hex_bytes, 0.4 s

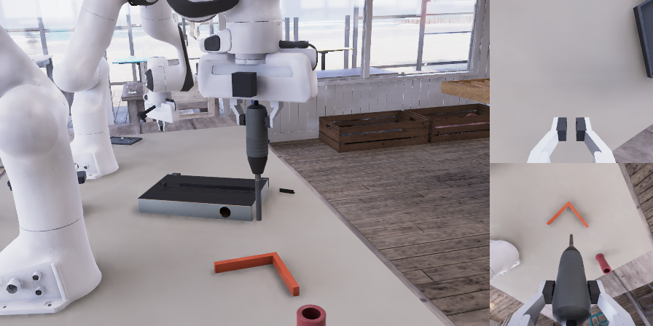R 14 163 739, 0 100 0, 89 0 -45, 38. L -351 424 1812, 0 100 -1, -67 0 74, 11. Camera 486, -1 31 95, 100 4 0

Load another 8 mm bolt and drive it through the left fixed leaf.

7FD801800800800801FFF9B3BC18228047ED44EDDF
